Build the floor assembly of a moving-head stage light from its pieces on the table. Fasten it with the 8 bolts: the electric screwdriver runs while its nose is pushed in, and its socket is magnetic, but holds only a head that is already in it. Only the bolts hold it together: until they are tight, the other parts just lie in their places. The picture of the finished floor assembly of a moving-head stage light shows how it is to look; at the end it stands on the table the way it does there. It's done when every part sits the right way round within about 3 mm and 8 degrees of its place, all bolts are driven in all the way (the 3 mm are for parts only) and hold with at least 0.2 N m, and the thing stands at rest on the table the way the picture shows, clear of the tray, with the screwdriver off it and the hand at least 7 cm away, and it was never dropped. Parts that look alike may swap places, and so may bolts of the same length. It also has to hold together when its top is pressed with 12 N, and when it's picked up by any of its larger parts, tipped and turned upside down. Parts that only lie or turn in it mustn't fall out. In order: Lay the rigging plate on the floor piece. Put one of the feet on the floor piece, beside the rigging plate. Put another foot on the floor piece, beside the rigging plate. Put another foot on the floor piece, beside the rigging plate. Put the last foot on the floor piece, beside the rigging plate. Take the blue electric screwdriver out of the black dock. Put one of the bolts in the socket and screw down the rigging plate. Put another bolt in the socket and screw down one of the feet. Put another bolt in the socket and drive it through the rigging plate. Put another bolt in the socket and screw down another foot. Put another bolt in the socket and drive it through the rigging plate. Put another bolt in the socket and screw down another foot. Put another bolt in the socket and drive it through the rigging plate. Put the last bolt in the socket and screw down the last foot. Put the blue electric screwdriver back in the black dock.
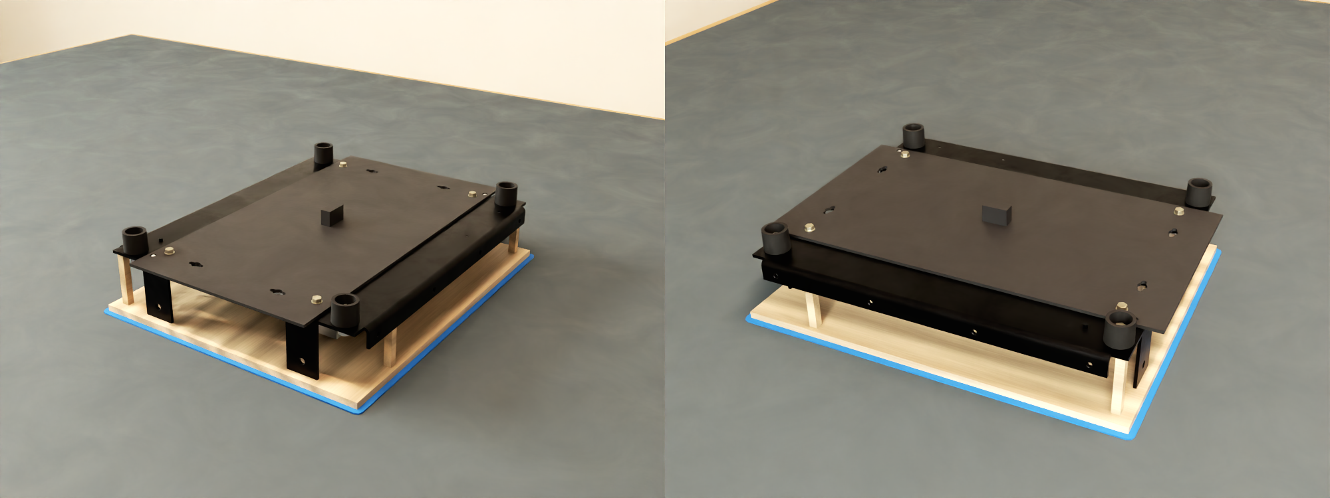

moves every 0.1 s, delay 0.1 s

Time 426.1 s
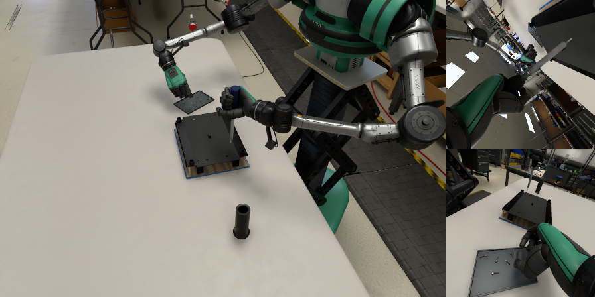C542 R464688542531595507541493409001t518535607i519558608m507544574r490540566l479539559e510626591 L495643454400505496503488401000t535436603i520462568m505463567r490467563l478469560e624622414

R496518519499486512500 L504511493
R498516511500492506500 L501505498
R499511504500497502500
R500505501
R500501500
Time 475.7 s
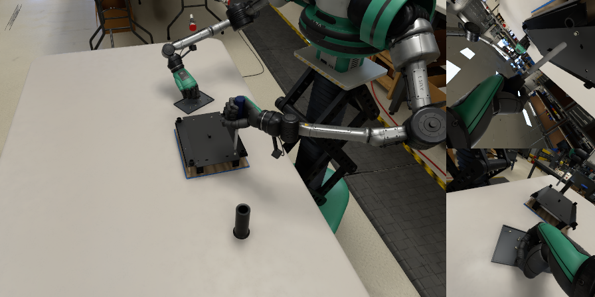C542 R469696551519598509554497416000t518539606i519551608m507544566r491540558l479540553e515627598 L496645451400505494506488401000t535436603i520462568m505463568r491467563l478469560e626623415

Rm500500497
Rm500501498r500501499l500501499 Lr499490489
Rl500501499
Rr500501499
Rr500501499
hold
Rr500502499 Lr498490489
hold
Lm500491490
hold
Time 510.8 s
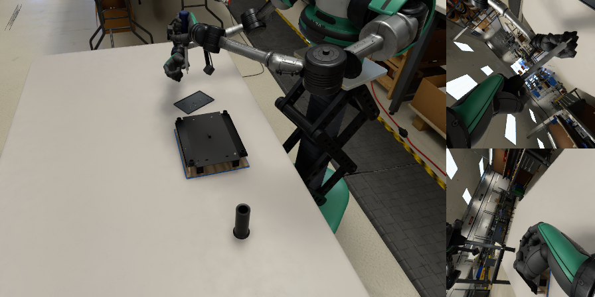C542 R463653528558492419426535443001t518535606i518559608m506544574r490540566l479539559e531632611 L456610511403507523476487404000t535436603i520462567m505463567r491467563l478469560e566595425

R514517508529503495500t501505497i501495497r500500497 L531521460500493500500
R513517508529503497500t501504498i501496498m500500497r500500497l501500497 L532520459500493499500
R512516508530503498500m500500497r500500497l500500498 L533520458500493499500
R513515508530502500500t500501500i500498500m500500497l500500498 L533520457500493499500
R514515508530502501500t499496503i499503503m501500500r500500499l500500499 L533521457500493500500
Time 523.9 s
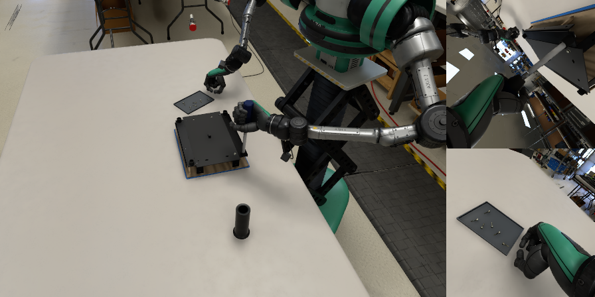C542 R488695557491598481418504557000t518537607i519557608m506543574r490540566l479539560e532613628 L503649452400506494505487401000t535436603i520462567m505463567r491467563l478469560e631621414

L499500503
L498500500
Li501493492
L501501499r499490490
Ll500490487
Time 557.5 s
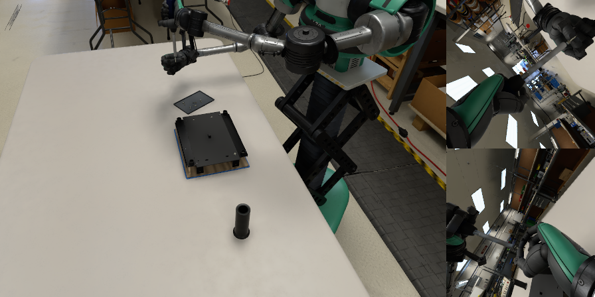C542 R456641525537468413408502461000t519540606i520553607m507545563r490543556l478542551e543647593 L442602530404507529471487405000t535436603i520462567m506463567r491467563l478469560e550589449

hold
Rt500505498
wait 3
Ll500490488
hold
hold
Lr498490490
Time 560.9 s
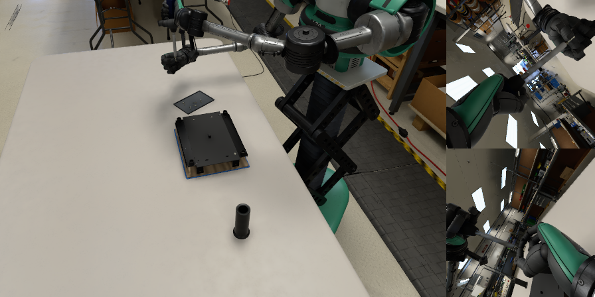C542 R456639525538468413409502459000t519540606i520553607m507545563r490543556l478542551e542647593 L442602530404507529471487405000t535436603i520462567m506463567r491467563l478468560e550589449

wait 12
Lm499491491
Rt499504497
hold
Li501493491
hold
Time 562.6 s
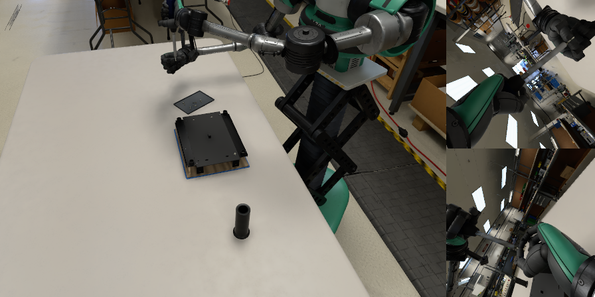C542 R456639525539468413409502459000t518540606i520553607m507545563r490543556l478542551e542647593 L442602530404507529471487405000t535436603i520462567m505463567r491467563l478468560e550589449

Rt500505498
hold
hold
Lm500491492
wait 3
R501499500
R502498500
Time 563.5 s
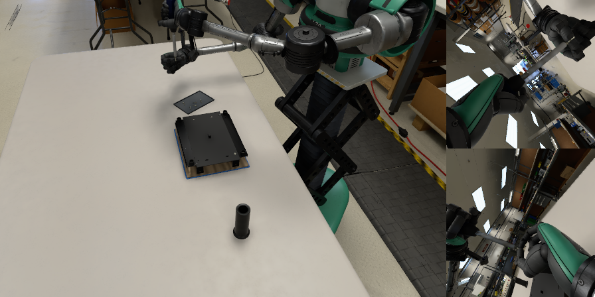C542 R457639525539468413409502459000t518540606i520553607m507545563r490543556l478542551e542647593 L442602530404507529471487405000t535436603i520462567m505463567r491467563l478468560e550589449

R502497500500499500500
R501498500500497500500
R500498499500495500500
R500499499500492500500
R500499499500489500500
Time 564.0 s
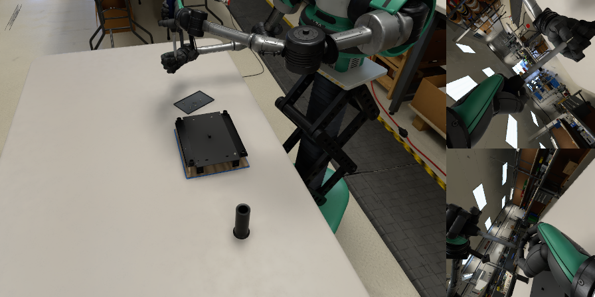C542 R457639525545468416412502452000t518540606i520553607m507545563r490543556l478542551e539646593 L442602530404507529471487405000t535436603i520462567m505463567r491467563l478468560e550589449

R500499499500487500500 Lm500491491
R500499500500486501500
R500499501500487501500
R500499501500490500500
R500499500500493500500 L500499500500501500500
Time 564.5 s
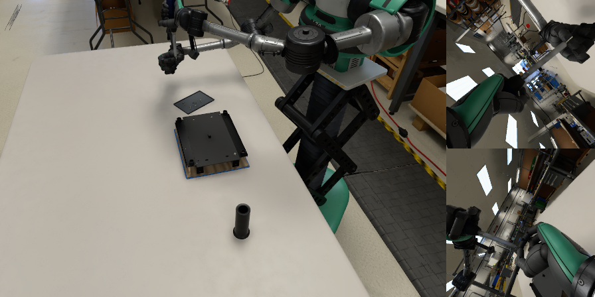C542 R457639526562468428425502434000t518540606i520553608m507545563r490543556l478542551e528641590 L442602530404507528471487405000t535436603i520462567m505463567r491467563l478468560e550589449

R500499499500495500500 Ll500490486
R500500499
R500501500t501504497
R501502500
Ll499490487
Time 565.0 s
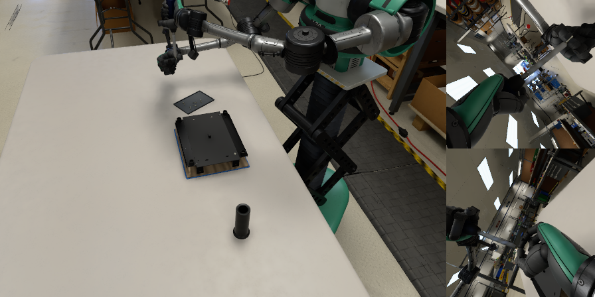C542 R458639526565468431428502431000t518540606i520553607m507545563r490543556l478542551e525640589 L441602530405506529470487405000t535436603i520462567m505463567r491467563l478469560e550590449

Lm500491492
R500500500t501505498
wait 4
L501499500
R501501500
R501502500
R500502500
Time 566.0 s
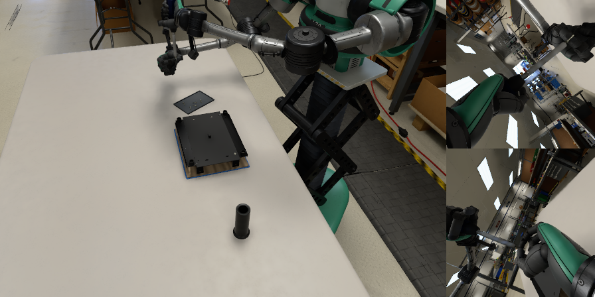C542 R458640526565468431427502431000t518540606i520553607m507545563r490543556l478542551e525640589 L442602530405506529470487405000t535436603i520462567m506463567r491467563l478469560e550590449

R500501500
hold
R501500499
hold
hold
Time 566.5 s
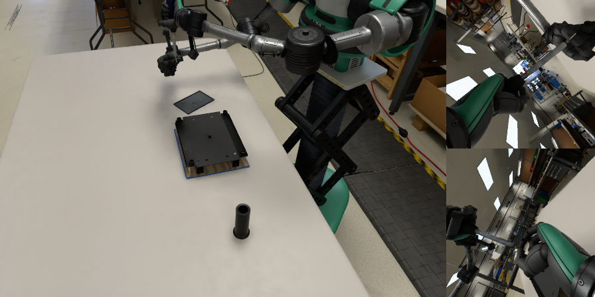C542 R457640525565468431427502431000t518540606i520553607m507545563r490543556l478542551e525640589 L442602530405506529470487405000t535436603i520462567m506463567r491467563l478469560e550590449

hold
hold
hold
Lm500490492
hold
hold
hold
hold
hold
hold
Li500493492
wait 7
Li501493491
hold
hold
hold
Lm499491491
hold
hold
hold
hold
R500499501500501500500t502505497
R499498502500502500500
R500497502500503500500 Lm500491492
R500497501500503500500i500496498 Ll500490488
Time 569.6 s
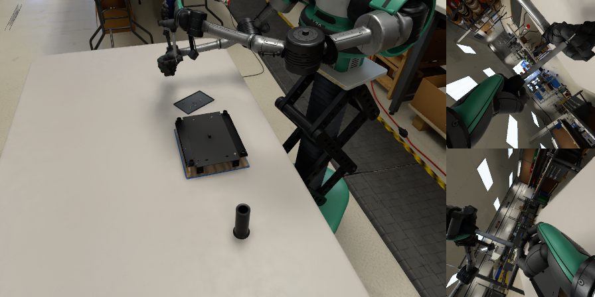C542 R457640526564468430426502432000t519540606i520553607m507545563r490543556l478542551e526640589 L442602530405506529470487405000t535436603i520462567m505463567r491467563l478469560e550590449

R501498500500502500500
hold
hold
hold
hold
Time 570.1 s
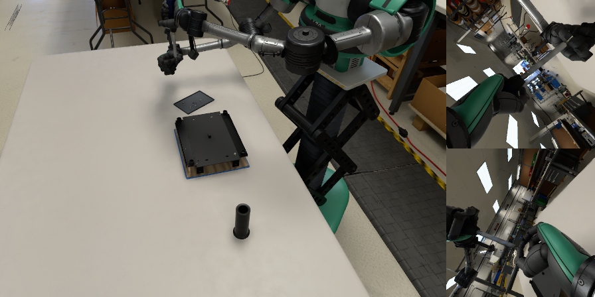C542 R457639526562468428425502434000t519540606i519553607m507545563r490543556l478542551e527641590 L442602530405506529470487405000t535436603i520462567m505463567r491467563l478468560e550590449

hold
Rt500505498 Lr499489491
hold
Rt500505497
hold
hold
Ll499490487
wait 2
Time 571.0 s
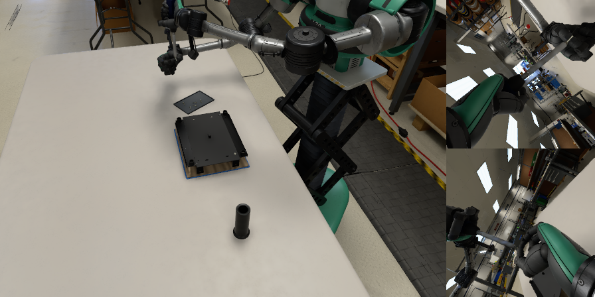C542 R457639526562468428425502434000t519540606i519553608m507545563r490543556l478542551e527641590 L442602530405506529470487405000t535436603i520462567m505463567r491467563l478468560e550590449

Lr499490490
Lm500491491
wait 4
Rt499505497
hold
hold
Ri501495497
hold
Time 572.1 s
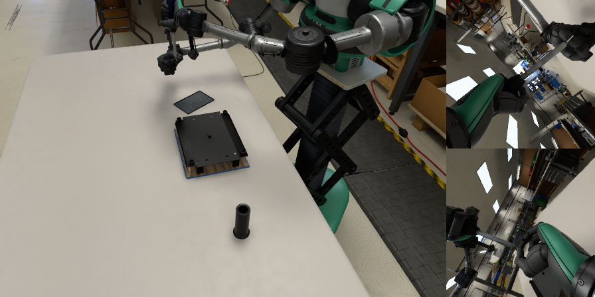C542 R457639526562468428425502434000t518540606i519553608m507545563r490543556l478542551e527641590 L442602530405506529470487405000t535436603i520462567m505463567r491467563l478468560e550590449

R500499500
R500498499500501500500
R501497499500503500500
R502498500500505500500
R501499501500507500500 Lm500491492
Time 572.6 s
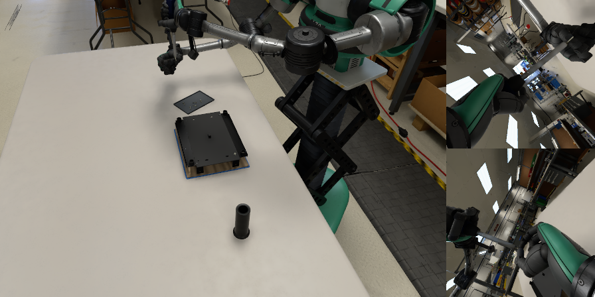C542 R457639525560468427423502436000t518540606i519553608m507545563r490543556l478542551e529642591 L441602530405506529470487405000t535436603i520462567m505463567r491467563l478468560e550590449

R501499501500509500500
R501499500500512500500
R501499500500514500500e524508507
R501500500500514500500
R501500501500514500500 Lr498490490
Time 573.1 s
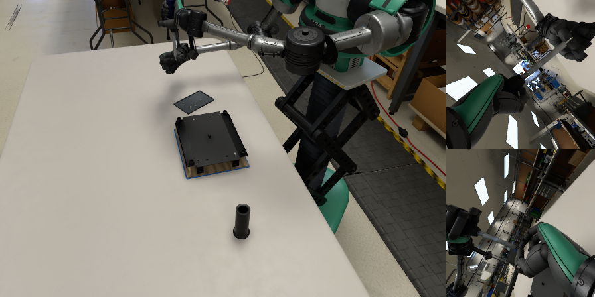C542 R457639525542468415411502455000t518540606i519553608m507545563r490543556l478542551e540646594 L442602530405506529470487406000t535436603i520462567m506463567r491467563l478468560e550590449

R501500501500513500500
R501499501500511500500
R501499500499508500500
R501499500499506500500
R501500499500504500500
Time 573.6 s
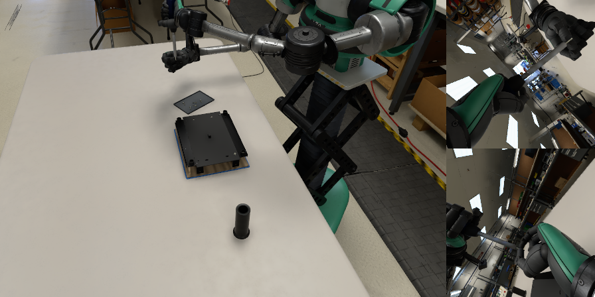C542 R456638525528468409404501470000t518540606i519553608m507545563r490543556l478542551e549649593 L442602530405506529470487406000t535436603i520462567m506463567r490467563l478468560e550590449

R501501499
R501502499
R500502500 Lr499490490
R500502500
hold
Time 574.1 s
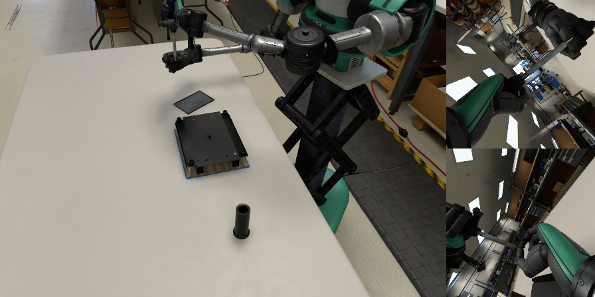C542 R456639525525468409404501473000t518540606i519553608m507545563r490543556l478542551e549649593 L442602530405506529470487406000t535436603i520462567m506463567r490467563l478468560e550590449

Ll499490486
R501500500
hold
hold
Li501493492r499489490
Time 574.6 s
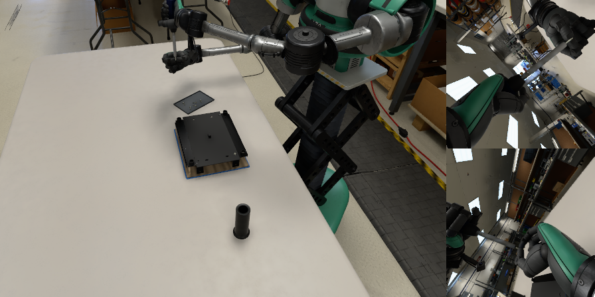C542 R456639525525468409404501473000t518540606i519553608m507545563r490543556l478542551e550649593 L442602530405506529470487405000t535436603i520462567m506463567r491467563l478469560e550590449

hold
hold
Ll500490487
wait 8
Rt500504498 Lr499489491
hold
Li500493492
Ll499490487
hold
hold
hold
hold
hold
Lr499490490
hold
hold
hold
hold
Li501493491
hold
hold
hold
hold
Lr498490490
Lm499491491
Rt500503499i501497498
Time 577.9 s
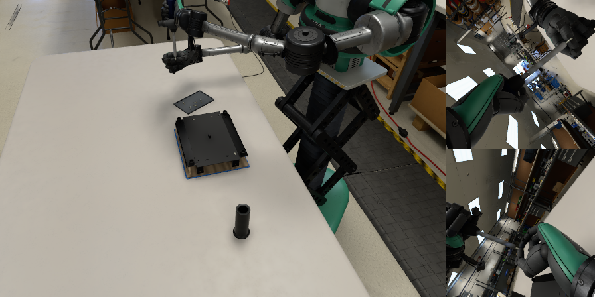C542 R456639525525468409404501473000t518540606i519553608m507545563r490543556l478542551e550649593 L442602530405506529470487405000t535436603i520462567m505463567r490467563l478469560e550590449

Rt500501500i500499500
Rt500499500i500501500
Rt500498500i499502500
Rt500497500i500503500 Ll500490487
Rt500496500i500503500 Lm500491492
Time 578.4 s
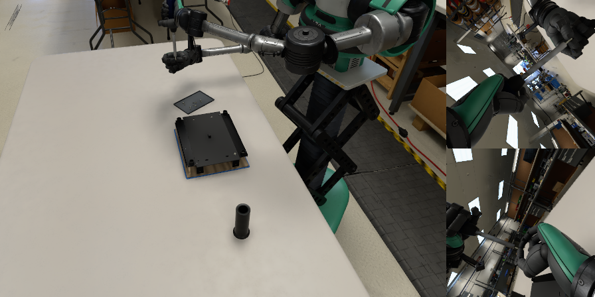C542 R456639525525468409404501473000t518539607i519555608m507545563r490543556l478542551e550649593 L442602530405507529470487406000t535436603i520462567m505463567r490467563l478469560e550589449

Rt500496500i500505500m500499503r500499502l500499502
Ri499504500m500498507r500499503l501498503 Lr499489491
Rm500498508r500498508l501498506
Rm500499507r500499506l500499503
R500501501m500500502 L501500499i501493492
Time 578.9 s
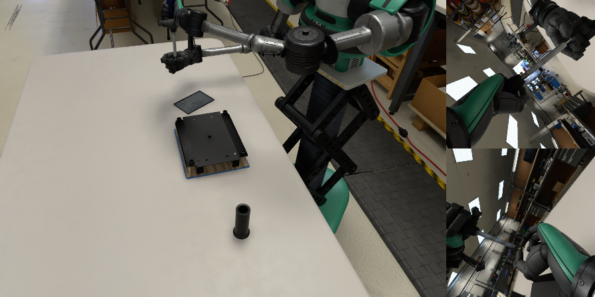C542 R456639525525468409404501473002t518535606i518560608m507543571r490541563l478540556e550649593 L442602530405506529470487405000t535436603i520462567m505463567r491467563l478468560e550590449

R501506502501499501500m500500502r500500502l500500502 L501501496500499499500
R501512503503498503500m500500502r500500502 L501507490500498499500
R501518504507496507500 L503519483500496500500
R501522505511494511500r500500502l500500502 L504531476500494500500
R501524507515492514500m499501501 L505538470501492500500
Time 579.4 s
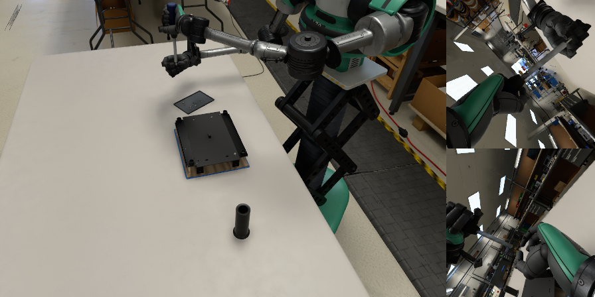C542 R457649527534482408406494466002t518535607i518560608m507543573r490541566l478540558e546648593 L443611522403506523477488404000t535436603i520462567m505463567r491467563l478468560e553594444

R500523508518491516500i500499500l501499502 L507541467501490499500m500491492
R500521509519490517500t500503498i501497498m500501500r500500499l501500500 L508543465500488499500l499490487
R501519508519490518500t500505497i501495497m500500497r500500497l501500497 L509542465500487499500
R502519507519490518500i501495497l501500497 L510542465500488499500
R501518506520490518500t500503499m500500497r500500497l500500497 L512540467499489499500r499490490
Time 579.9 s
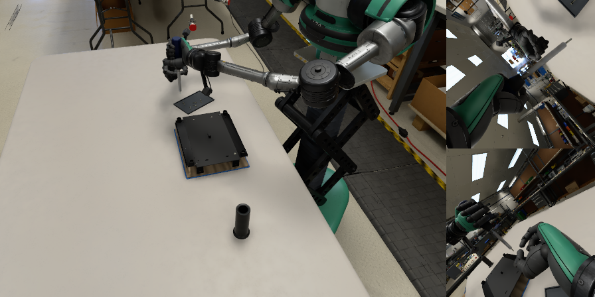C542 R458660531548521415416481448000t518538604i519556606m506543571r490540564l479539557e535642598 L446631505400507504495489401000t535436603i520462567m505463567r491467563l478469560e563609435

R501518505520489518500t500502500i500498500m500500497r500500497l500500498e484487512 L512537472499491499500
R502517505519489518500m500500497l500500498 L510531479499494500500
R503517505519490517500t500497503i499503503m500500502r499501503l500500503 L506523488500497500500
R503516504519490518500r500500505 L502514495
R503517504519490518500 L501506500500499499500
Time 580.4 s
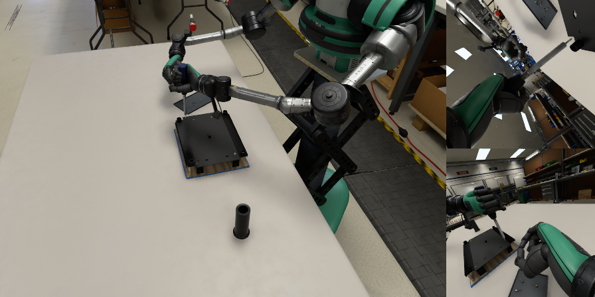C542 R459671535549562439435479427000t518538606i519556608m506543571r490541564l479539558e529637603 L450645495400507494505488401000t535436603i520462567m505463567r491467563l478469560e572621434

R503518504519490518500t500498500m500500502r500500502l500500502
R503519505519490518500m500500502
R504521505519490518500m500500502
R505524506519490517500m500500502
R506526506517491516500 Li500493491
